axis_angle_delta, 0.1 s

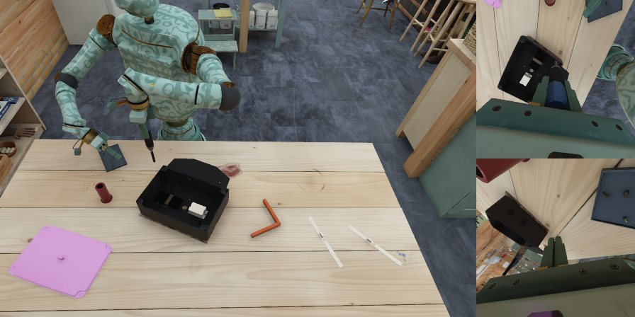R 443 34 106, -18 69 -70, -41 -70 -59, 2. L 420 226 331, 0 0 -100, -88 -48 0, 27. Base. Camera 946 849 1083, -59 -28 -76, -48 88 4

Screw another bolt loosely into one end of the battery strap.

right position: -0.4 0.4 1.0; rotation: 0.00 0.72 -0.69 19.5; gripper: 0.0
left position: 0.1 -5.4 0.5; rotation: -0.02 -0.03 -1.00 13.0; gripper: 0.0
base: 0.0 0.0 0.0
